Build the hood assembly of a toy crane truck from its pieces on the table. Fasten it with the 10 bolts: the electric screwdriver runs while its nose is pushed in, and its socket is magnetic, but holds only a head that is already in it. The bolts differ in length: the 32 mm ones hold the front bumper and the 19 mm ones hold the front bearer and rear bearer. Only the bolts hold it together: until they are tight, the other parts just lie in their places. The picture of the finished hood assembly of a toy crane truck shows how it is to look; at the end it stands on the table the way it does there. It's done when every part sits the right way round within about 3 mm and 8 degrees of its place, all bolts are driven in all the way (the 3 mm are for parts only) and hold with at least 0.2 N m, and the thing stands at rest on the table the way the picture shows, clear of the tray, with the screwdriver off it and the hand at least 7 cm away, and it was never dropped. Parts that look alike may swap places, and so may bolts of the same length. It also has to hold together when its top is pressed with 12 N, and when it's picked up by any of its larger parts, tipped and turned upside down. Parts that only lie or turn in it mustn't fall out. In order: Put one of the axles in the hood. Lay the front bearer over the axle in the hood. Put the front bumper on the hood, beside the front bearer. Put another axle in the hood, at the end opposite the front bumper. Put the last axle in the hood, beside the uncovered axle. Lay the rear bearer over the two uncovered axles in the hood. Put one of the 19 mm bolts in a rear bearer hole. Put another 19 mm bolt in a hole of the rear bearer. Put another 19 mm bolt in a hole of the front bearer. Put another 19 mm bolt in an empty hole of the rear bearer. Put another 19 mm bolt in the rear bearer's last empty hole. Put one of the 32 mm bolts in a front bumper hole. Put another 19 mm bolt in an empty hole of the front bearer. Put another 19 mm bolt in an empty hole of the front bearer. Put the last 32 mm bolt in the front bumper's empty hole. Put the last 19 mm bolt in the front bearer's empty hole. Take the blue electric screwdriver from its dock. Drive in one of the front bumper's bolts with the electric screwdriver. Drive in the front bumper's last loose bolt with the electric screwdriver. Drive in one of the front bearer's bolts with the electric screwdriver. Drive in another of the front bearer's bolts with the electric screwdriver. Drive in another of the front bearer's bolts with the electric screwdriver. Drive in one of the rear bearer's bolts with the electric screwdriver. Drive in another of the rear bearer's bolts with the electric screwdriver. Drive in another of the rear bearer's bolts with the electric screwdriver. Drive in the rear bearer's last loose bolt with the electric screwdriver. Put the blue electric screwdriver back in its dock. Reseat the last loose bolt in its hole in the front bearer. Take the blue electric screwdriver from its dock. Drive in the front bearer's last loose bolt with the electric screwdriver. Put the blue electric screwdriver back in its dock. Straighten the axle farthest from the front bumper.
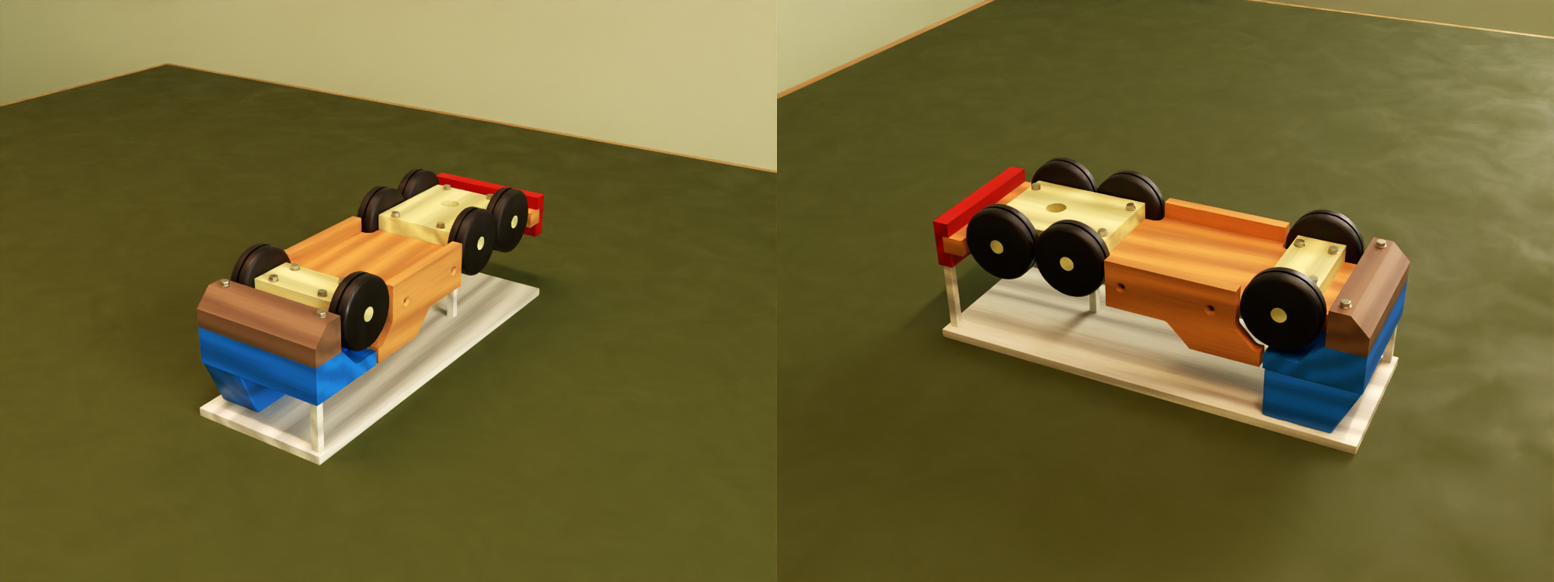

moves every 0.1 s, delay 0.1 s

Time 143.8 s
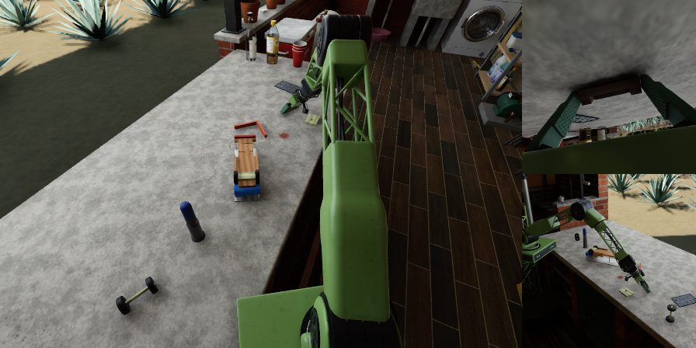C547 R533680543466582547420500441102e549553425 E492548

R500500500500500500460
R500500500500500500490
R500500500500500500490
R500500500500500500490
